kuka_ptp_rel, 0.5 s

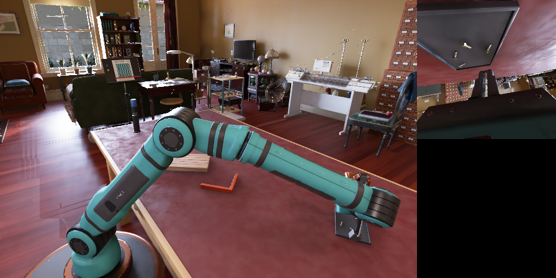R joints 81 35 76 53 79 -109, 368 -870 41, 77 15 -62, -19 98 0, 6. Base. Camera -438 -710 578, 85 36 -38, 39 -92 0

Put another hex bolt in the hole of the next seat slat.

PTP_REL {A1 -2.20, A2 -6.79, A3 8.44, A4 -5.08, A5 -5.34, A6 1.78}
GRIP(3.5)
